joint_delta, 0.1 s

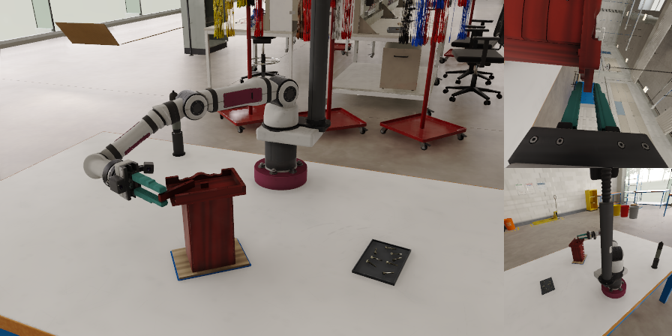R joints 32 82 36 39 127 -73, 556 -67 198, 32 95 -1, 0 0 100, 21. Camera 1274 463 649, -83 -37 -41, -40 92 -2

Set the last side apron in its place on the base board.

R500500500500500500505
